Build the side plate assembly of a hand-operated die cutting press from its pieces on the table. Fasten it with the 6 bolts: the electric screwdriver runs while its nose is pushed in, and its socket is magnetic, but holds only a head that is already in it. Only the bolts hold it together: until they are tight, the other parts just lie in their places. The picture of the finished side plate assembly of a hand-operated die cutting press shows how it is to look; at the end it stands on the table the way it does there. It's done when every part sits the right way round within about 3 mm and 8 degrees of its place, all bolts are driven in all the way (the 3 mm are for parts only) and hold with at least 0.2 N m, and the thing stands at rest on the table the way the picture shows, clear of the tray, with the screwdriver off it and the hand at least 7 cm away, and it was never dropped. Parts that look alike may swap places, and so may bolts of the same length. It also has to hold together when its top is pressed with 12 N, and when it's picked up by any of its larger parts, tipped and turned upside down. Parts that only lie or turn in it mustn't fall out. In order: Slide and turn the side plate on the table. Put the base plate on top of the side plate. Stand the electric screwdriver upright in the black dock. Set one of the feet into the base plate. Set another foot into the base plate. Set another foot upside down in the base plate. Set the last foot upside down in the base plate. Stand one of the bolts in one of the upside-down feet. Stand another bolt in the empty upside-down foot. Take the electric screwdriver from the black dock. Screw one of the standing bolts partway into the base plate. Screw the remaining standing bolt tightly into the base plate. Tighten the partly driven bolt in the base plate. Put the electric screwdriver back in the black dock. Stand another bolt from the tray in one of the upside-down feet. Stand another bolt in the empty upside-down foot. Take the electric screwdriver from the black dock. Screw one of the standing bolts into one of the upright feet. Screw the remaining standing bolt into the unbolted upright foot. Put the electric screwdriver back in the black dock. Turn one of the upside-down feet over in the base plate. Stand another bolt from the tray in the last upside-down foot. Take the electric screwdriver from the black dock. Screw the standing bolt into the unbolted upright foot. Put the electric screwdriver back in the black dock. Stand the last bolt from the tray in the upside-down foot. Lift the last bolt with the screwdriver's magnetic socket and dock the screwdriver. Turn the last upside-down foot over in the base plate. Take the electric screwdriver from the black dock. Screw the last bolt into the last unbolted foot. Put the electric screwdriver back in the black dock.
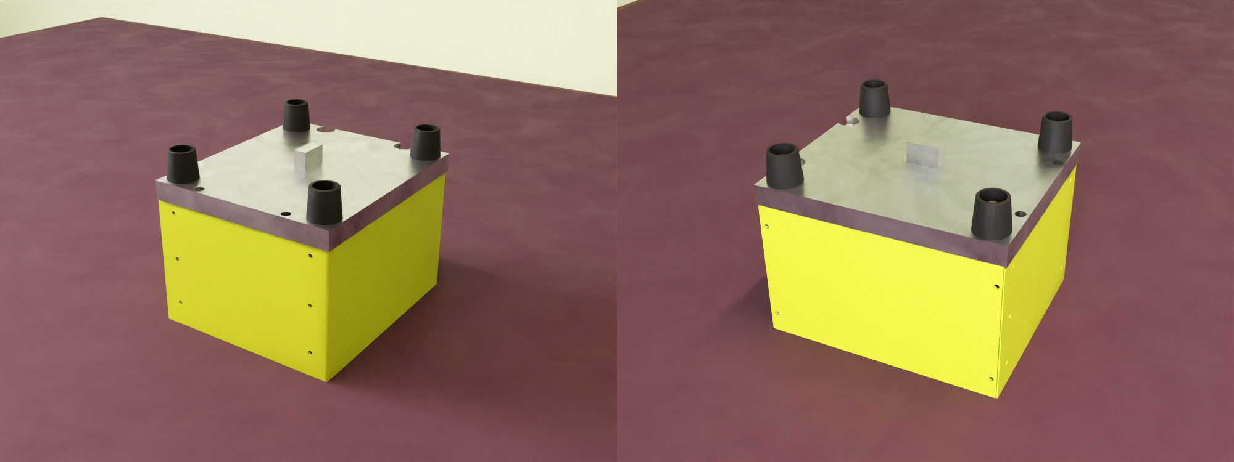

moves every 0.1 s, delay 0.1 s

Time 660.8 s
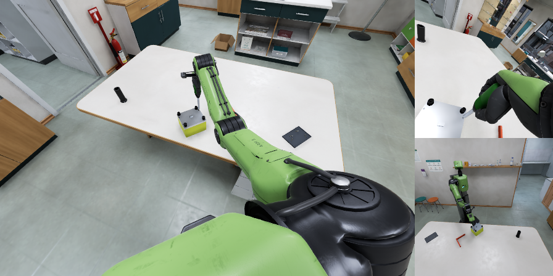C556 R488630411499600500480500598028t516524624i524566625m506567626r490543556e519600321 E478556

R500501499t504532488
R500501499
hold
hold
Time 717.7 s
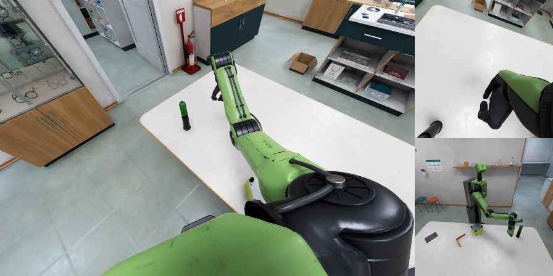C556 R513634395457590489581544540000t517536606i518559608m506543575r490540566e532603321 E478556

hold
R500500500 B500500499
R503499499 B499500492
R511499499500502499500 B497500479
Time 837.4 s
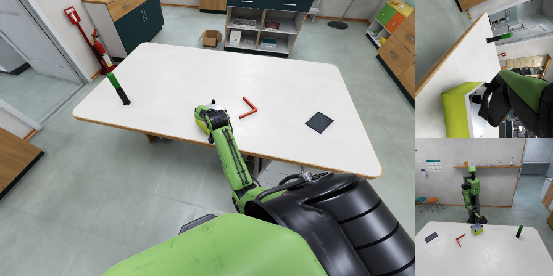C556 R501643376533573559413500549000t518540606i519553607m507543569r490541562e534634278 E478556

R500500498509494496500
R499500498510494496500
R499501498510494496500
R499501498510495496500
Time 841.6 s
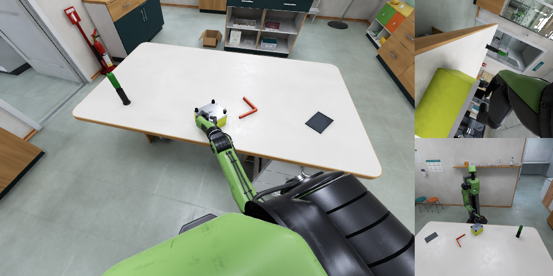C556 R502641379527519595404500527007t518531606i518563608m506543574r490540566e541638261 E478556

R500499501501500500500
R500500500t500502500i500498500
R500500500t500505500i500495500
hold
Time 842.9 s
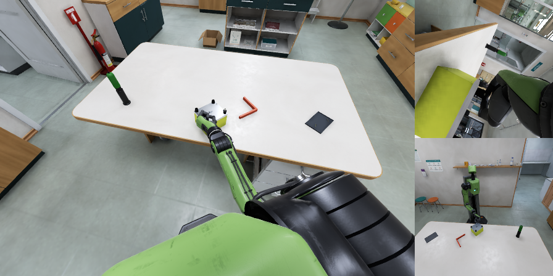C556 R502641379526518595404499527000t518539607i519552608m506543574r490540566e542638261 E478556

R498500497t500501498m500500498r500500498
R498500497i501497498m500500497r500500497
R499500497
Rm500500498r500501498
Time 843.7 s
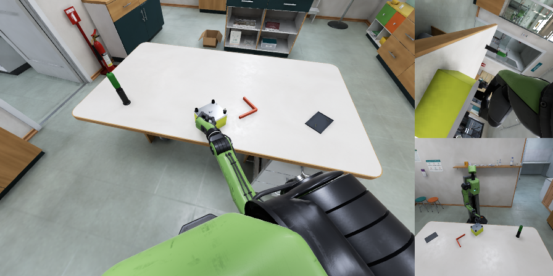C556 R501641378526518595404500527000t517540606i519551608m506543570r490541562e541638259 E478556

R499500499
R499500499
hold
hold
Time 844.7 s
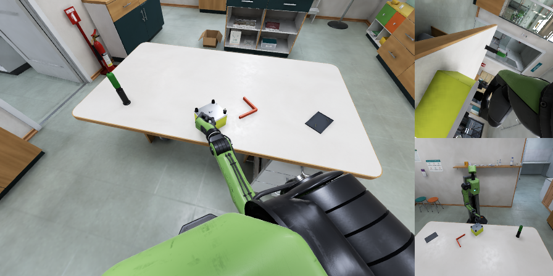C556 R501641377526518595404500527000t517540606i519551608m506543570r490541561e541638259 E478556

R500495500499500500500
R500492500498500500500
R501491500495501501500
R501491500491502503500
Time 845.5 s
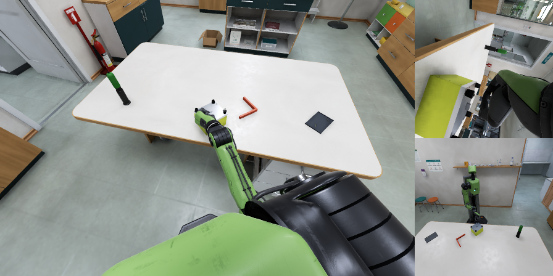C556 R501637376529539587405499532000t517540606i519551608m506543570r490541561e539637264 E478556

R499495497484506506500
R499495497484507506500
R499494497485508507500
R499494498486508507500
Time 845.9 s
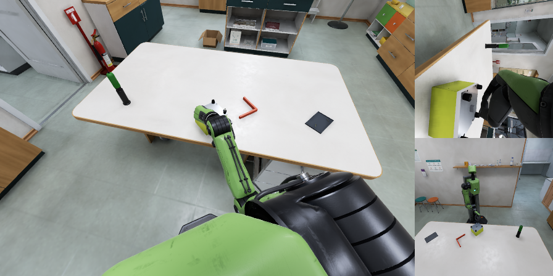C556 R501635375532562572409499541000t517540606i519551608m506543570r490541561e535636272 E478556

R500495498488507505500
R500497498492505504500
R500498499495503502500
R499499500498501501500
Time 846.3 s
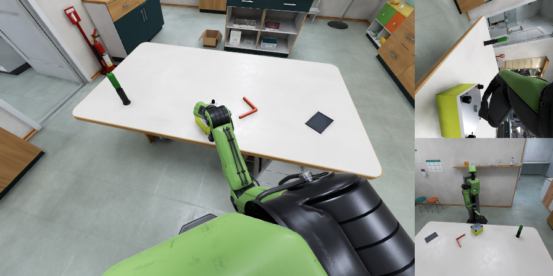C556 R501634373533574559413499549000t517540606i519551608m506543570r490541561e533634278 E478556

hold
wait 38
Rt501502500i500498500
Rt501498505i499505507m500500504
Rt499483515i498522516m499504526r500500501
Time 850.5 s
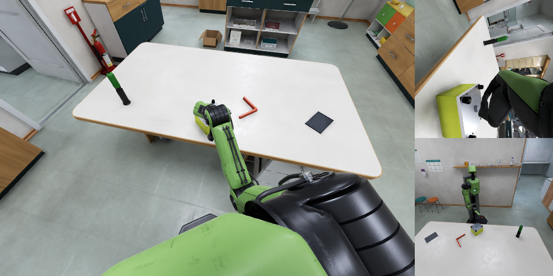C556 R500634373533574558413499549000t518539606i519551609m506543570r490541561e532634279 E478556

Rt498464518i500539517m498526547r500499502
Rt497459512i503541509m499551548r500499504
Rt499469503i505529501m501556528
Rt500483498i505513498m502537508
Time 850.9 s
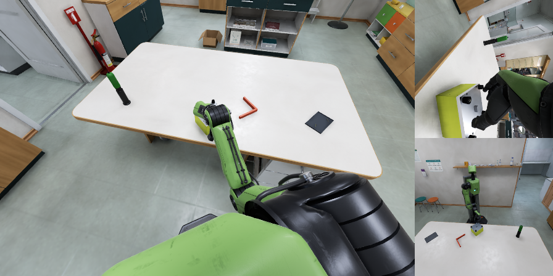C556 R500634373533574558413499549071t515500626i519595627m504579623r490540564e532634279 E478556

Rt500491498i503507498m501518500r500500501
hold
Rm500503499
hold
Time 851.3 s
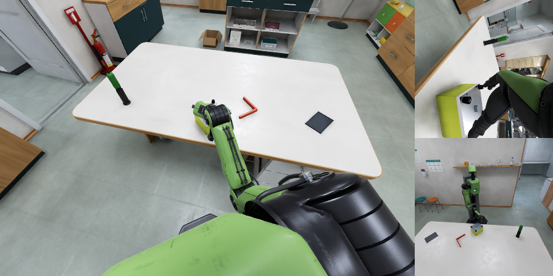C556 R500634373533574558413499549096t515488623i523604625m506606626r490540566e532634279 E478556

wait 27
Rt500510501i500495501m500494500
R497499504499502502500t500517501i500488500m500487500
R493497508497503504500t500514501i500489500m500487500
R486494515494506507500t500506500i501493499m500489500
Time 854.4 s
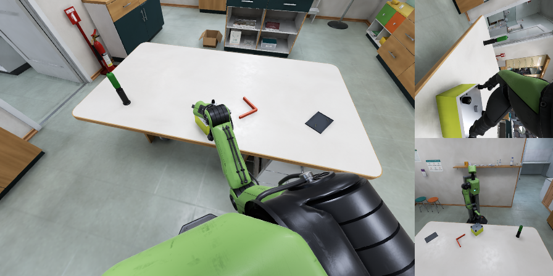C556 R500634374532575558413499550087t515497624i523598627m506600625r490540566e532633280 E478556

R480491520492508510500t500502500i501498499m500495500
R475487522491509512500t500504500i500499500m500499500
R473484522491509512500t500501500i500498500m500499500
R472481521490509512500
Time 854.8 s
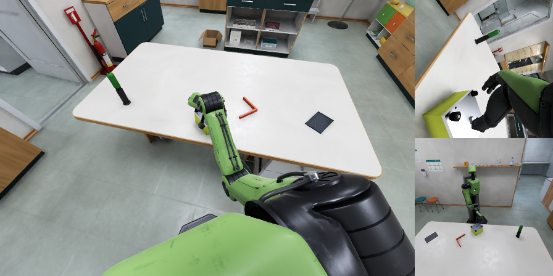C556 R492631381527585546420493559071t515504624i524591625m506590625r490540566e525628290 E478556

R471479520490509512500
R469476518490510512500
R468473516489510512500
R468469515489510511500
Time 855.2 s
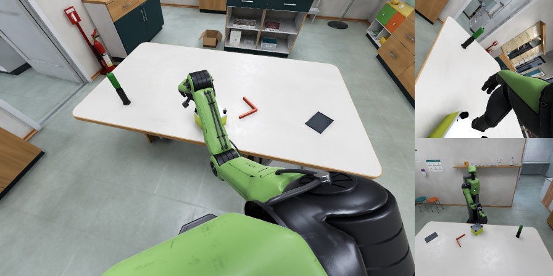C556 R480623389516594529431490571070t515505624i524589625m506590625r490540566e515617304 E478556

R468465514490510511500
R470463512490509510500
R472465508491508508500
R479473505493506506500
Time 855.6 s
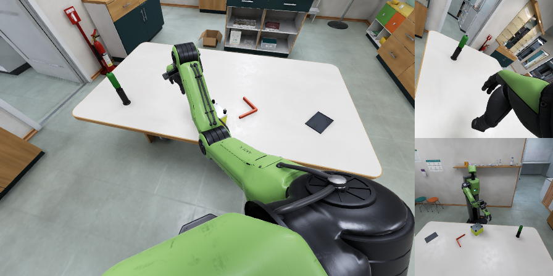C556 R466609395504599512443492582070t515505624i524589625m506590625r490540566e506601315 E478556

R488484502496504504500
R495493501
hold
R499499500500500500500
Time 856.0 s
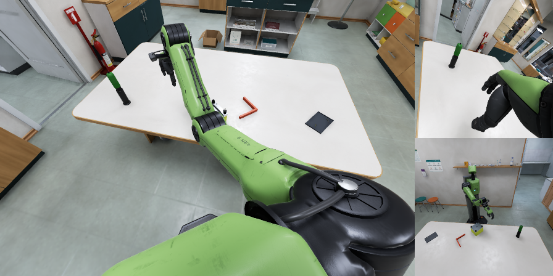C556 R460601396498600505449495586070t515505624i524589625m506590625r490540566e502593319 E478556

hold
R500500500
hold
R499500500 B506500503
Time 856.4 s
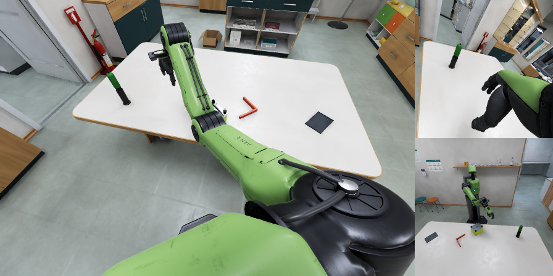C556 R460601396498600504449495586070t515505624i524589625m506590625r490540566e502592319 E478556

R495500499500499500500 B516500510
R487501499500498500500 B529500518
R481503499499497500500 B540501526
R480502498499496500500 B550502533
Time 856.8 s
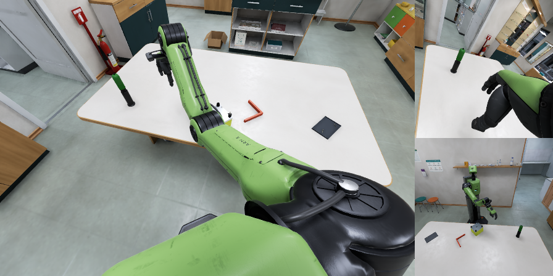C556 R456600395497600505447495585070t515505624i524589625m506590625r490540566e502592318 E478556

R481502496500496500500 B557502536
R486501497500497501500 B563502537
R491500498 B565502540
R493500499500499500500 B565503541
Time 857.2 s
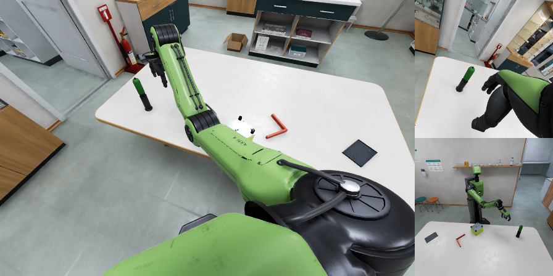C556 R450601393497600504443495582070t515505624i524589625m506590625r490540566e500590315 E478556

R495500499500499500500 B562502539
R499499499500500500500 B556502534
R507499500500501500500 B548502530
R511499500500502500500 B539501524
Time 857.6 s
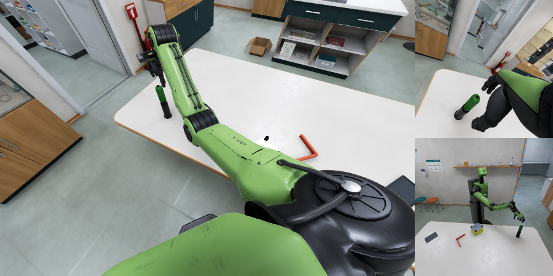C557 R449601393497600503443495582070t515505624i524589625m506590625r490540566e499589315 E478556

R514498501501503500500 B528501515
R517498503501504500500 B515500509
R519498502500504499500
R518498501500503499500
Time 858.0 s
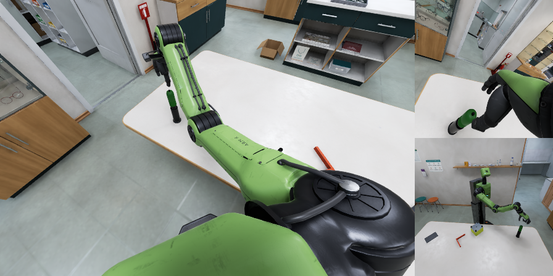C557 R455601395497600504447495585070t515505624i524589625m506590625r490540566e500591317 E478556

R513499501501502500500
R506501502
R502501502500501500500
hold
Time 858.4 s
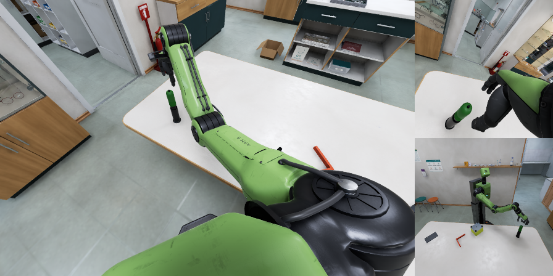C556 R459601396498600505449495586070t515505624i524589625m506590625r490540566e502593319 E478556

R501499500
hold
hold
hold
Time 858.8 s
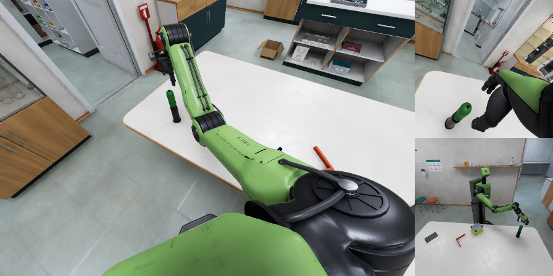C556 R460601396498600505450495586070t515505624i524589625m506590625r490540566e502593319 E478556

R498503500
R495511501499499499500
R491520501498498499500
R489523501497498499500
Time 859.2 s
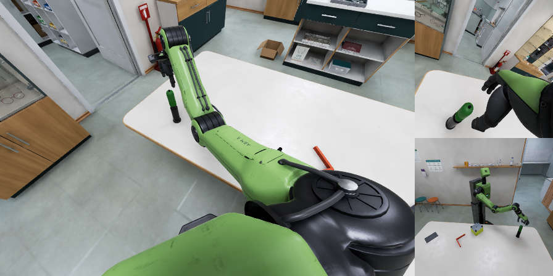C556 R458604396498600503449496586070t515505624i524589625m506590625r490540566e502593319 E478556

R491521500498498499500
R495512499
R499504499
R500500500500500500500
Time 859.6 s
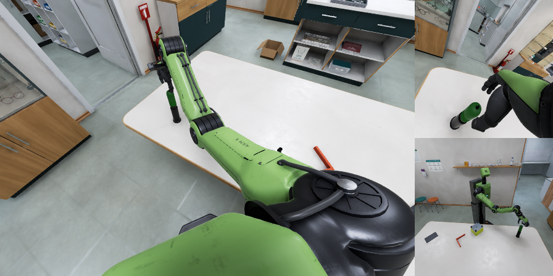C556 R455611396499600501447499585070t515505624i524589625m506590625r490540566e501593318 E478556

hold
R500500500
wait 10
R500502500
R501505500500499499500
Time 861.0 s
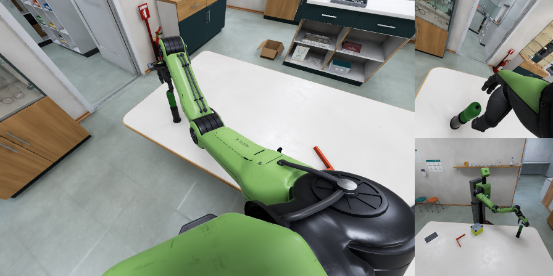C556 R455611396499600501447499585070t515505624i524589625m506590625r490540566e501593318 E478556

R501511500
R501518500500499499500
R502525500500499499500
R502530500500499499500
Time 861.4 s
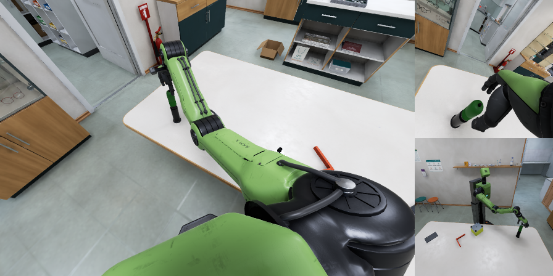C556 R456616396501600501446500584070t515505624i524589625m506590625r490540566e501595317 E478556

R501531500
R501528501
R501523501
R500518500
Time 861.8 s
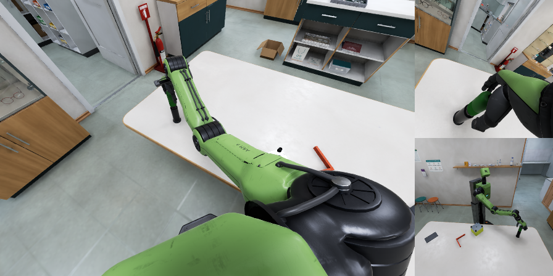C556 R456628396502600501445500584070t515505624i524589625m506590625r490540566e503600315 E478556

R500513500
R500510499
R500506500
R499505500
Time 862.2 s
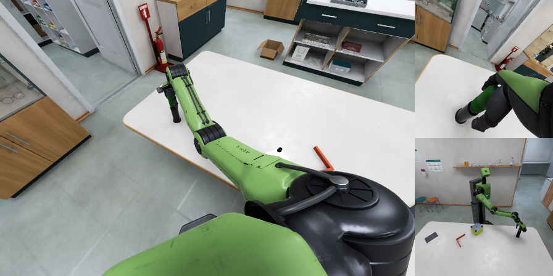C556 R456634396502600501445500584070t515505624i524589625m506590625r490540566e503602314 E478556

R499503500
hold
hold
hold
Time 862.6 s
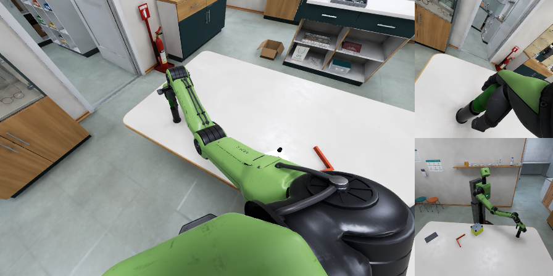C556 R456636396502600501445500584070t515505624i524589625m506590625r490540566e503602313 E478556

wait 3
R500501499
R500502499
R500503500
R500503500
R500503500
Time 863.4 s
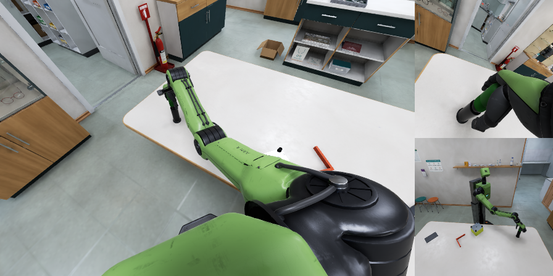C556 R456637396502600501445500584070t515505624i524589625m506590625r490540566e503602313 E478556

R500503500
R500503500
R500503500
R500504500
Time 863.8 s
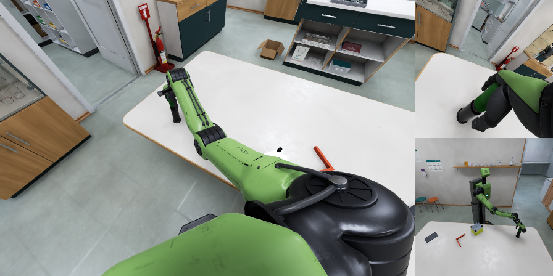C556 R456638396502600501445500584070t515505624i524589625m506590625r490540566e503602313 E478556

R501504500
R501504500
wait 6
R500504500
hold
hold
hold
hold
Rt500502500i500498500m500498500
Rt500505500i500495500m500495500
Ri500495500
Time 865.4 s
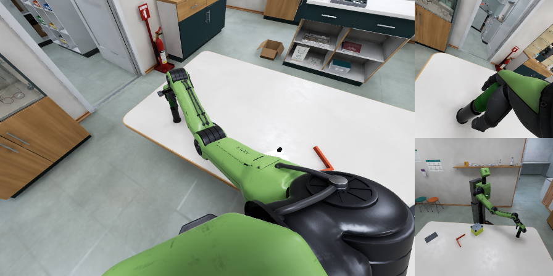C556 R456638397502600501445500584068t515506624i524588625m506588625r490540566e503602313 E478556

Rt500505500i500495500m500495500
Rt500505500i500495500m500495500
Rt499505500i500495500m500495500
Rt499504500i500495500m500495500
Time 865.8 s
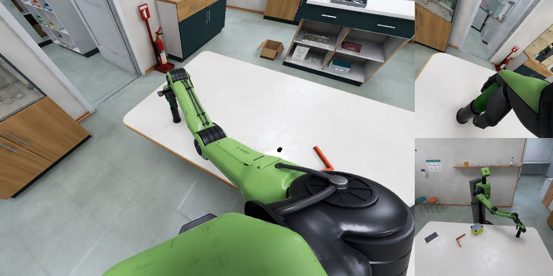C556 R456638397502600501445500584055t515512624i524581625m506582625r490540566e503602313 E478556

Rt500504500i500495500m500495500
Rt500504500i500495500m500495500
Rt500504500i500495500m500495500
Rt500504500i500495500m500495500
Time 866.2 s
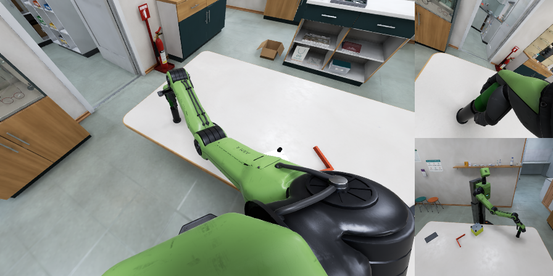C556 R456638397502600501445500584044t515517624i524575625m506576625r490540566e503602313 E478556

Rt500504500i500495500m500495500
Rt500504500i500495500m500495500
Rt500504500i500495500m500495500
Rt500504500i500499500m500495500
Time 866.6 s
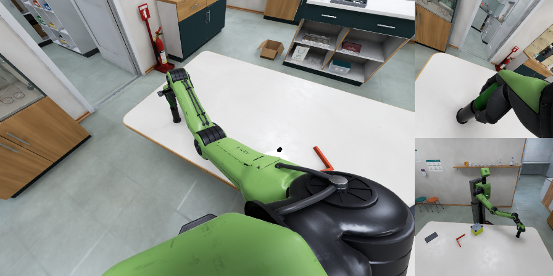C556 R456638397501600501445500584033t515521624i524570626m506569625r490540566e503602313 E478556

Rt500501500i500498500m500499500
Rt501514497i499492498m500494498r500500498
Rt502526492i498486496m500489495r500500497
Rt503532489i498483495m500485494r500500497
Rr500500497
Rt503531489i497482495m500484494r500500497
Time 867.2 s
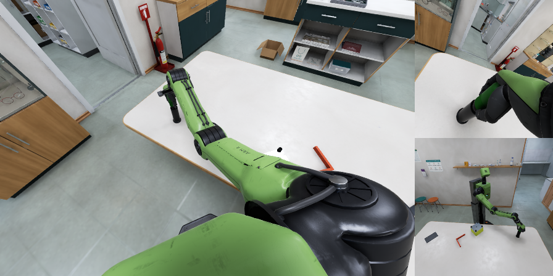C556 R456638397502600501445500584028t515524624i524568625m506568625r490540563e503602313 E478556

Rr500500497
Rr500500497
Rr500501497
R500502500
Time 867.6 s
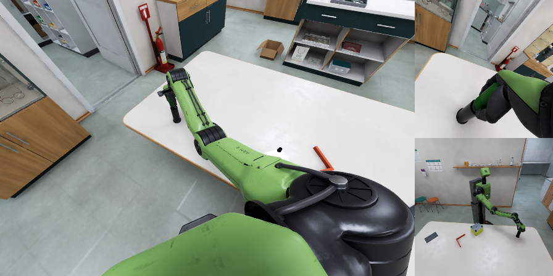C556 R456638397502600501445500584028t515524624i524568626m507567625r490540559e503602313 E478556

R500500500r500501498
R500496500r500501499
R500488499r500501499
R500478499m499484493r500501499
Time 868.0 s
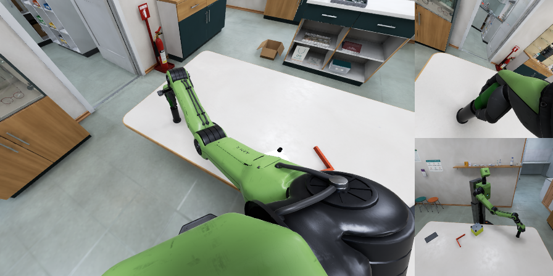C556 R456637396502600501445501584028t515524624i524568626m507567625r490542557e503602313 E478556

R499468500t504532488i498483494r500501499
R499464500500501501500
R501462500
R502463500
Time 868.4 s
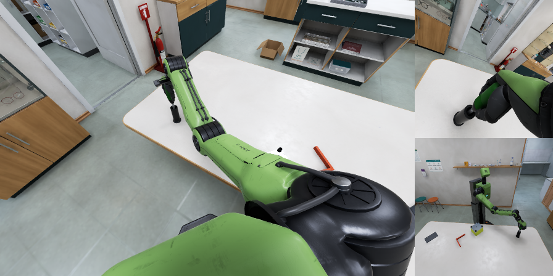C556 R456625396501600501446500584028t515524624i524567626m506567625r490543556e502599315 E478556

R501464500
R500469500
R500477499
R501486499
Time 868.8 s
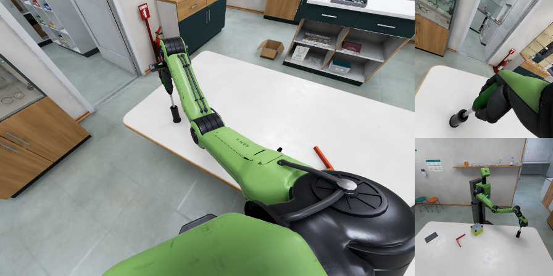C556 R456611396501600501446500584028t516524624i524567626m506567625r490543556e501594318 E478556

hold
R500497500
hold
hold
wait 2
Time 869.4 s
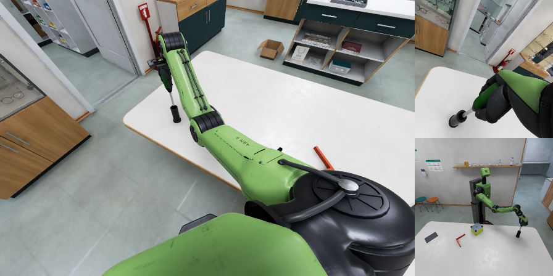C556 R456609396501600501446500584028t516524624i524567626m506567625r490543556e501592319 E478556

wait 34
R500497499
R500490499
R500480498
R500469496
R500463494501499500500
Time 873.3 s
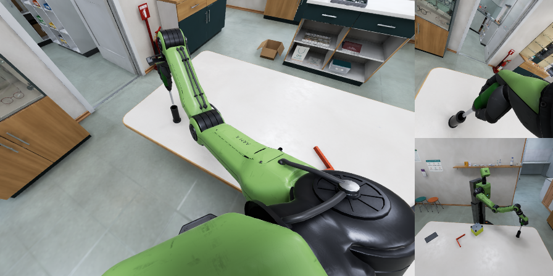C556 R456605396501600501446500584028t516524624i524567626m506567625r490543556e500590319 E478556

R500466493
R500476493
R500487496
hold
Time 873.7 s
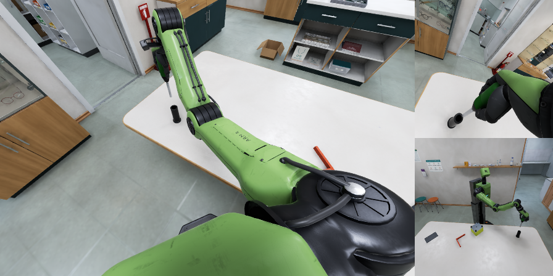C556 R457592394501600502445499584028t516524624i524567626m506567625r490543556e499585321 E478556

hold
R499499499500500500500
hold
R501499500 B497500498
R504499501500501500500 B489500493
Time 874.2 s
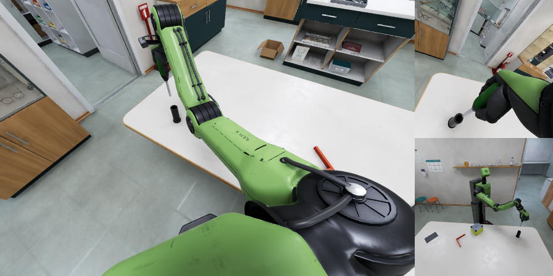C556 R456591393501600501445499583028t516524624i524567626m506567625r490543556e499585321 E478556

R509498501500502500500 B479500486
R516496500501503500500 B469501478
R520496500501503500500 B460501471
R520497501501504499500 B451502467
